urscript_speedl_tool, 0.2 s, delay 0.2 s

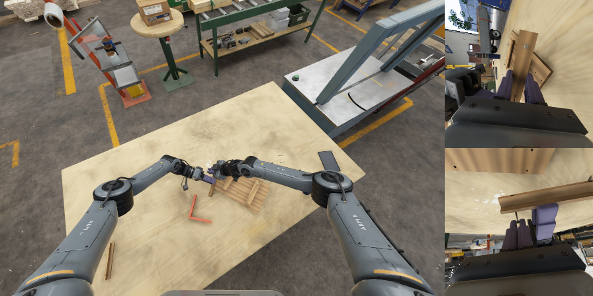R -70 821 252, -64 75 18, -26 1 -97, 6. L -58 847 200, 88 40 -26, -39 91 12, 28. Base. Head 0 64. Camera 930, 0 90 44, 100 0 0

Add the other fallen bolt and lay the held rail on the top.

speedl(in_tool([0.011, 0.002, -0.003, 0.00, 0.00, 0.00]), a=5) # right
rq_move(255) # right
speedl(in_tool([0.000, 0.000, 0.000, 0.00, 0.00, 0.00]), a=5) # left
rq_move(206) # left
set_base([0.000, 0.000, 0.00])
set_head([0.00, 0.00])
